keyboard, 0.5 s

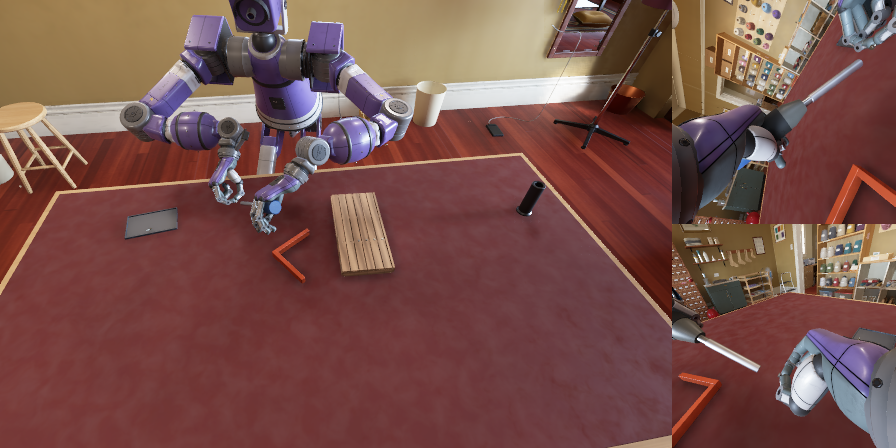R -286 708 743, 46 75 -48, -71 -2 -70, 0, tips 18 41 105, 19 54 107, 6 45 63, -10 43 56. L -157 646 591, -3 83 -55, 90 26 35, 0, tips 19 -68 114, 21 -74 125, 5 -42 121, -13 -61 121. Base. Camera 789, 1 73 68, 100 -2 0

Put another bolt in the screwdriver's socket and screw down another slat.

R> d12 r5 s5 k1 q1 thumb 0 0 1 index 0 -1 -1
